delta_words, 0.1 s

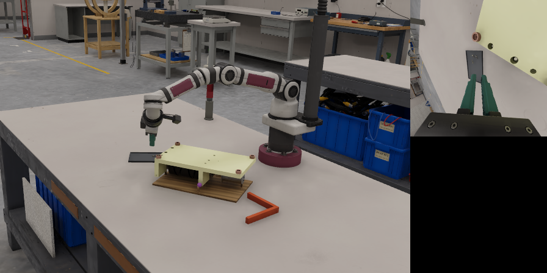R -170 584 1653, -7 77 64, -8 63 -77, 11. Camera 699, 1 32 95, 100 -4 0

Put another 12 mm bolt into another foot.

R left 2 down 3 away 8 tipnear 3 cw 8 tipleft 4
